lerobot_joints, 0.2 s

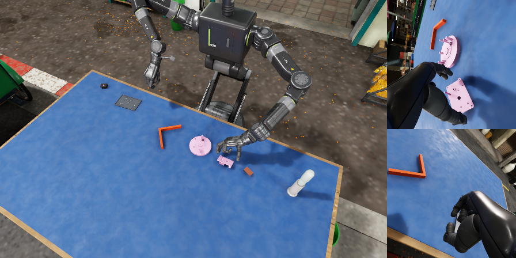R joints -33 130 18 135 46 -44 99, 410 -258 144, 0 0 -100, 100 -2 0, 5, tips 18 32 106, 18 62 108, 6 43 74, -10 40 66, -21 39 59. L joints 81 54 -94 73 125 -43 -101, 587 290 47, 45 1 -90, 0 100 1, 90, tips 15 6 124, 24 -100 125, 6 -99 125, -10 -41 66, -21 -39 59. Torso joints 254. Base. Camera 1173 404 1065, -52 -28 -81, -46 89 -1
{"right_j1.pos": -33.1, "right_j2.pos": 130.3, "right_j3.pos": 17.6, "right_j4.pos": 135.0, "right_j5.pos": 45.5, "right_j6.pos": -43.9, "right_j7.pos": 99.2, "right_grip.pos": 5, "right_thumb_x.pos": 17.5, "right_thumb_y.pos": 32.4, "right_thumb_z.pos": 105.9, "right_index_x.pos": 18.1, "right_index_y.pos": 61.8, "right_index_z.pos": 108.1, "right_middle_x.pos": 5.9, "right_middle_y.pos": 43.3, "right_middle_z.pos": 74.4, "right_ring_x.pos": -9.6, "right_ring_y.pos": 40.5, "right_ring_z.pos": 66.1, "right_little_x.pos": -20.9, "right_little_y.pos": 38.8, "right_little_z.pos": 59.2, "left_j1.pos": 80.5, "left_j2.pos": 53.6, "left_j3.pos": -94.3, "left_j4.pos": 73.3, "left_j5.pos": 125.4, "left_j6.pos": -43.2, "left_j7.pos": -100.5, "left_grip.pos": 94, "left_thumb_x.pos": 14.9, "left_thumb_y.pos": 5.9, "left_thumb_z.pos": 124.2, "left_index_x.pos": 23.6, "left_index_y.pos": -99.7, "left_index_z.pos": 125.0, "left_middle_x.pos": 6.4, "left_middle_y.pos": -98.9, "left_middle_z.pos": 125.0, "left_ring_x.pos": -9.9, "left_ring_y.pos": -40.6, "left_ring_z.pos": 66.3, "left_little_x.pos": -20.9, "left_little_y.pos": -39.3, "left_little_z.pos": 59.5, "t1.pos": 254.3, "forward.pos": 0.0, "left.pos": 0.0, "turn_left.pos": 0.0}

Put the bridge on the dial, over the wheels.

{"right_j1.pos": -33.1, "right_j2.pos": 130.3, "right_j3.pos": 17.6, "right_j4.pos": 135.0, "right_j5.pos": 45.6, "right_j6.pos": -43.9, "right_j7.pos": 99.2, "right_grip.pos": 6, "right_thumb_x.pos": 17.5, "right_thumb_y.pos": 32.3, "right_thumb_z.pos": 105.9, "right_index_x.pos": 18.1, "right_index_y.pos": 61.7, "right_index_z.pos": 108.1, "right_middle_x.pos": 5.8, "right_middle_y.pos": 43.5, "right_middle_z.pos": 73.8, "right_ring_x.pos": -9.6, "right_ring_y.pos": 40.6, "right_ring_z.pos": 66.1, "right_little_x.pos": -20.8, "right_little_y.pos": 38.7, "right_little_z.pos": 59.2, "left_j1.pos": 79.2, "left_j2.pos": 52.8, "left_j3.pos": -93.4, "left_j4.pos": 71.6, "left_j5.pos": 126.3, "left_j6.pos": -43.3, "left_j7.pos": -102.3, "left_grip.pos": 94, "left_thumb_x.pos": 14.9, "left_thumb_y.pos": 5.9, "left_thumb_z.pos": 124.2, "left_index_x.pos": 23.6, "left_index_y.pos": -100.1, "left_index_z.pos": 125.0, "left_middle_x.pos": 6.3, "left_middle_y.pos": -99.3, "left_middle_z.pos": 125.0, "left_ring_x.pos": -9.9, "left_ring_y.pos": -40.6, "left_ring_z.pos": 66.4, "left_little_x.pos": -20.8, "left_little_y.pos": -39.3, "left_little_z.pos": 59.5, "t1.pos": 254.3, "forward.pos": 0.0, "left.pos": -0.1, "turn_left.pos": 0.0}
